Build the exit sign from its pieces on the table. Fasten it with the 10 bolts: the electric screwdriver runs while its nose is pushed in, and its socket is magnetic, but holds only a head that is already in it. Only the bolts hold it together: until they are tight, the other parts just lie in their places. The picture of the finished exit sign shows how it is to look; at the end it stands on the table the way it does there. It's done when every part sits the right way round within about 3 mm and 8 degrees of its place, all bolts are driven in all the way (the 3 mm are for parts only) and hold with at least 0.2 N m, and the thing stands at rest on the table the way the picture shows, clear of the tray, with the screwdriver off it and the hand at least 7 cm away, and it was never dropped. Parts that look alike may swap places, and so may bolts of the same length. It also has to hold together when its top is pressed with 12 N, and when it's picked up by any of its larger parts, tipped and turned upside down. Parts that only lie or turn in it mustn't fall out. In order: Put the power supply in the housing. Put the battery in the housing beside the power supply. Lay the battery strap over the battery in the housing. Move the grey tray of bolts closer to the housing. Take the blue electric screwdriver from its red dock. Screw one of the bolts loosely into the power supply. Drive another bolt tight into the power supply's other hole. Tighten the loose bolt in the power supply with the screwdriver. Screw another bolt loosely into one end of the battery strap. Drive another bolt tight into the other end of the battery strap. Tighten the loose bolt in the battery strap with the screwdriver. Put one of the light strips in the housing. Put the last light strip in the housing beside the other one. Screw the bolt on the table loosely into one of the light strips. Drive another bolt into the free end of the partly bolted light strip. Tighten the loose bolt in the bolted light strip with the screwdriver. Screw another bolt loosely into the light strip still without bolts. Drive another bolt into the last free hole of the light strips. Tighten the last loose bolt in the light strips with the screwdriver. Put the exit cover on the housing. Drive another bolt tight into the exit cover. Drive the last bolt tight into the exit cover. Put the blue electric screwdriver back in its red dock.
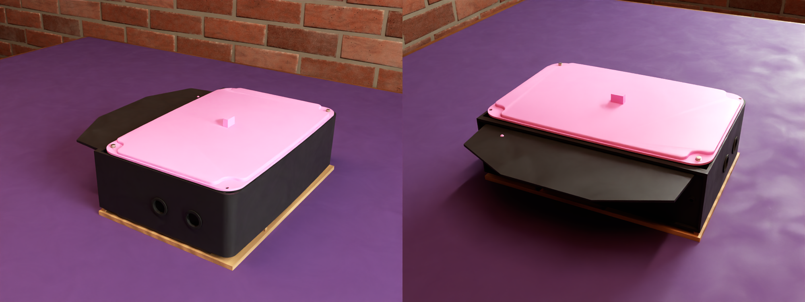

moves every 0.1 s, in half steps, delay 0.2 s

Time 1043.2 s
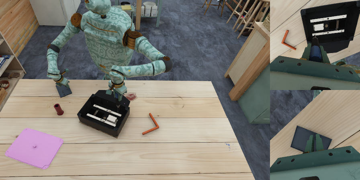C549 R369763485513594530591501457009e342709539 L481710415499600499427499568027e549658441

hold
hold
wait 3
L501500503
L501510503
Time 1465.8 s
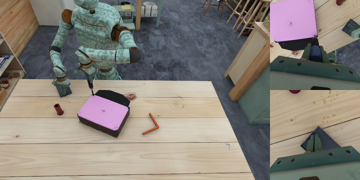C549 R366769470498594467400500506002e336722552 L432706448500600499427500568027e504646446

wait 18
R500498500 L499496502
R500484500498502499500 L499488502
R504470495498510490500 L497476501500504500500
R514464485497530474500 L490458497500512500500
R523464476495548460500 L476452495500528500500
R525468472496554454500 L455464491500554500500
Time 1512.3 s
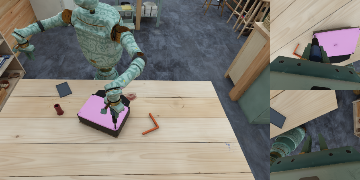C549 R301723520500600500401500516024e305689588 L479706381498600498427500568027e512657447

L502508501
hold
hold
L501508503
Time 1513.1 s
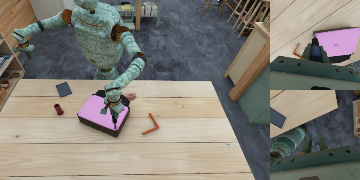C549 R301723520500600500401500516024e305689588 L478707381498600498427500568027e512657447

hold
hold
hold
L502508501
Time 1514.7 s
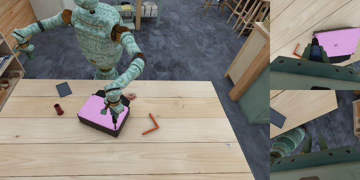C549 R301723520500600500401500516024e305689589 L478707381498600498427500568027e512657447

hold
hold
hold
L501502503
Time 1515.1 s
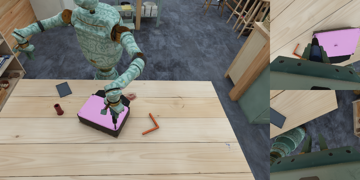C549 R301723520500600500401500516024e305689589 L478707381498600499427500568027e512657447

L502496501
L502494501
L501492503
hold
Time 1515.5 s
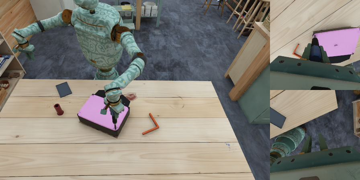C549 R301723520500600500401500516024e305689589 L479707381498600499427499568027e512657447

hold
hold
hold
hold
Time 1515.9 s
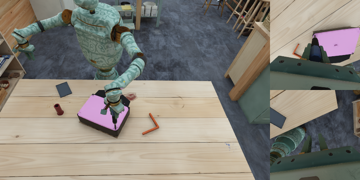C549 R301723520500600500401500516024e305689589 L479706381498600499427500568027e512656447

hold
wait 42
L500492500
L500486500
L499472502
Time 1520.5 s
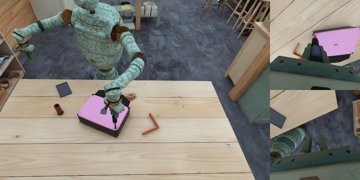C549 R301723520500600500401500516024e305689589 L479706381499600499427499568027e511656447

L498458504
L498452504
L500452500
L500466500
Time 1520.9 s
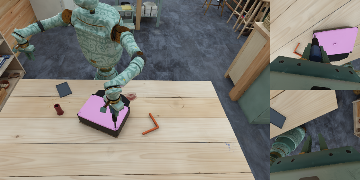C549 R301723520500600500401500516024e305689588 L478698381499600499427499569027e511653447

hold
hold
hold
hold
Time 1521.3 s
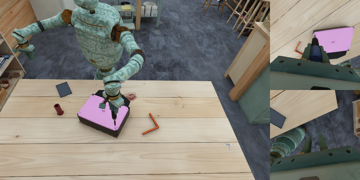C549 R301723520500600500401500516024e305689589 L478694381499600499427499569027e510651447

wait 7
B503495500
B508486501
B513477501
L493496501498500499500 B515474501
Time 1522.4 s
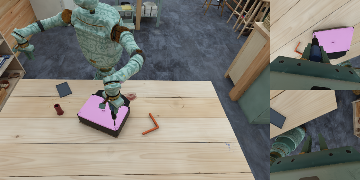C549 R297722520499600500401499515024e302689588 L475694381498600499427499568027e507651447

B513478501
B508487500
hold
hold
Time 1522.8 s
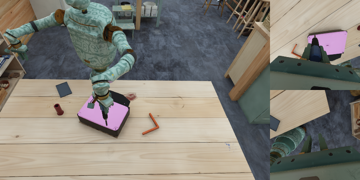C549 R287723519500600500401500515024e292689588 L464694380499600499427500568027e497651447

hold
hold
hold
hold
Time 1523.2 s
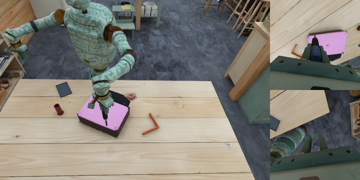C549 R287723519500600500401500515024e292689588 L465694381499600499427500568027e497651447

hold
hold
L499496502
hold
hold
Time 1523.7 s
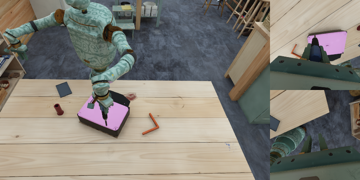C549 R287723519500600500401500515024e292689588 L465694381499600499427500568027e497651447

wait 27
L499498502
L481500511500504500500
L456502521500510500500
L431504531500516500500
L413506542500522500500
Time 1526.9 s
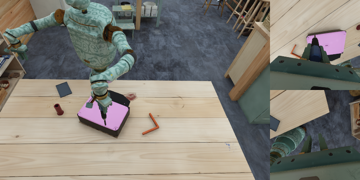C549 R287723519500600500401500515024e292689588 L459695383499600499431500572027e496652447

L406506545500522500500
L407504544502522501500
L406504545502524501500
L406506545500522500500
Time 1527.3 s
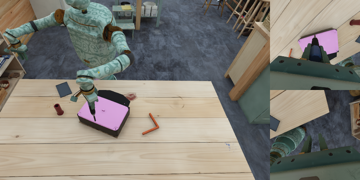C549 R287723519500600500401500515024e292689588 L441697392499600499442500581027e491652445

L408506546499522502500
L408504546501522503500
L409504544502522501500
L407504544500524500500
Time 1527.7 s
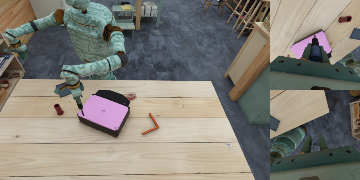C549 R287723519499600500401500515024e292689588 L417699403498600500459499591027e481652443

L406504545500524500500
L407504548500522500500
L407506544499522502500
L409506540499522502500
